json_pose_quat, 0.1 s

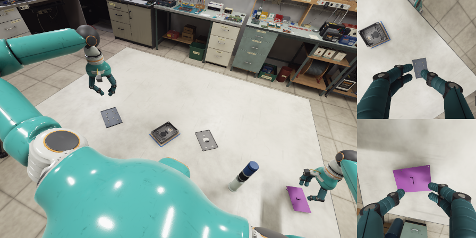R 428 -554 837, -11 -3 -99, 98 18 -11, 48, tips 0 -33 145, 12 32 147, -12 32 146. L 380 420 1052, 0 0 -100, -64 77 0, 16, tips 0 17 145, 12 -16 147, -12 -16 147. Base. Camera -32 -62 1530, 64 20 -74, 38 -92 8
{"right": {"position": [0.428, -0.554, 0.837], "rotation": [0.033, -0.640, -0.766, 0.047], "gripper": 0.048, "thumb": [0.000, -0.033, 0.145], "index": [0.012, 0.032, 0.147], "middle": [-0.012, 0.032, 0.146]}, "left": {"position": [0.380, 0.420, 1.052], "rotation": [0.000, -0.341, 0.940, 0.001], "gripper": 0.016, "thumb": [0.000, 0.017, 0.145], "index": [0.012, -0.016, 0.147], "middle": [-0.012, -0.016, 0.147]}, "base": [0.000, 0.000, 0.000]}

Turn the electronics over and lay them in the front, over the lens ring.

{"right": {"position": [0.435, -0.550, 0.831], "rotation": [0.035, -0.608, -0.792, 0.048]}, "left": {"thumb": [0.000, 0.017, 0.146]}}
